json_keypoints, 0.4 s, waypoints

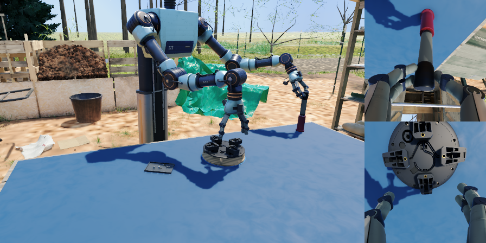R 599 -191 901, 2 1 -100, 39 92 2, 110, tips 0 -64 149, 12 64 149, -12 62 149. L 695 431 976, 59 -15 -79, 26 97 1, 27, tips 0 22 144, 12 -21 146, -12 -22 146. Base. Camera 1095 -1095 1289, -62 72 -32, 76 65 0
{"right": {"points": [596.9, -192.1, 1020.9, 573.6, -250.8, 899.8, 624.5, -130.8, 902.0], "thumb": [0.0, -64.5, 148.6], "index": [11.5, 64.0, 149.3], "middle": [-11.5, 62.0, 149.2]}, "left": {"points": [623.9, 449.2, 1070.7, 701.3, 453.3, 976.2, 689.3, 408.3, 975.9], "thumb": [0.0, 21.9, 144.2], "index": [11.5, -21.0, 146.2], "middle": [-11.5, -22.5, 146.1]}, "base": [0.0, 0.0, 0.000]}

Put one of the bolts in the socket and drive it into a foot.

{"right": {"points": [597.2, -191.8, 1020.9, 571.0, -258.5, 900.1, 626.8, -123.5, 901.8], "thumb": [0.0, -75.9, 145.9], "index": [11.5, 74.1, 146.8], "middle": [-11.5, 73.4, 146.5]}, "left": {"points": [624.3, 449.5, 1070.9, 699.8, 446.5, 976.3, 691.7, 416.0, 976.1], "thumb": [0.0, 1.0, 135.3], "index": [11.5, -4.1, 140.8], "middle": [-11.5, -2.6, 139.1]}, "base": [0.0, -0.3, 0.000]}
